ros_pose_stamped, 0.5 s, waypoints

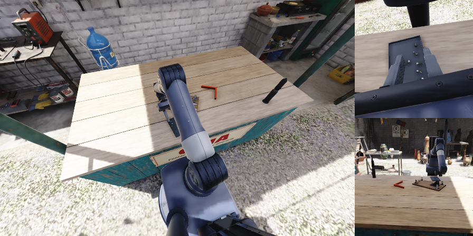R 437 31 826, -85 -12 -52, -17 98 6, 36. Base. Camera 10 131 1469, 54 -18 -82, -31 -95 0
pose: {position: {x: 0.4365, y: 0.0312, z: 0.8261}, orientation: {x: 0.091, y: -0.867, z: 0.015, w: 0.490}}
gripper: {position: 0.0360}
base: {forward: 0.0000, left: 0.0000, turn_left: 0.000}

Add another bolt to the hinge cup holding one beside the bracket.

pose: {position: {x: 0.3981, y: 0.0304, z: 0.8084}, orientation: {x: 0.139, y: -0.841, z: 0.010, w: 0.522}}
